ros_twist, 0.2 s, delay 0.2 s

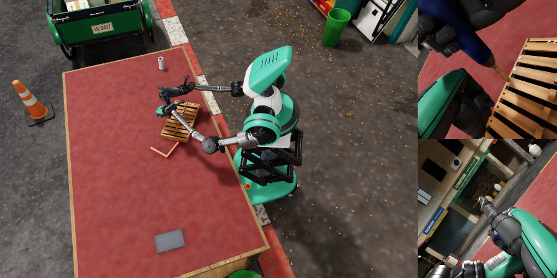R 686 19 225, 13 99 9, 99 -14 7, 0, tips 67 95 80, 22 46 81, 5 40 77, -11 35 69, -29 43 74. L 684 25 62, 0 0 -100, -79 61 0, 0, tips 21 -44 81, 17 -48 125, 7 -43 74, -10 -40 66, -22 -39 59. Base. Camera 129 1146 1579, 13 -55 -83, -98 -21 -2

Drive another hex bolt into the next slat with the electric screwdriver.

right_twist: {linear: {x: 0.004, y: -0.001, z: 0.001}, angular: {x: 0.00, y: 0.00, z: 0.00}}
right_gripper: {position: 0.000}
right_thumb: {thumb_x: 0.000, thumb_y: 0.000, thumb_z: 0.000}
right_index: {index_x: 0.000, index_y: 0.000, index_z: 0.000}
right_middle: {middle_x: 0.000, middle_y: 0.000, middle_z: 0.000}
right_ring: {ring_x: 0.000, ring_y: 0.000, ring_z: 0.000}
right_little: {little_x: 0.000, little_y: 0.000, little_z: 0.000}
left_twist: {linear: {x: 0.000, y: 0.000, z: 0.000}, angular: {x: 0.00, y: 0.00, z: 0.00}}
left_gripper: {position: 0.000}
left_thumb: {thumb_x: 0.000, thumb_y: 0.000, thumb_z: 0.000}
left_index: {index_x: 0.000, index_y: 0.000, index_z: 0.000}
left_middle: {middle_x: 0.000, middle_y: 0.000, middle_z: 0.000}
left_ring: {ring_x: 0.000, ring_y: 0.000, ring_z: 0.000}
left_little: {little_x: 0.000, little_y: 0.000, little_z: 0.000}
cmd_vel: {linear: {x: 0.000, y: 0.000}, angular: {z: 0.00}}
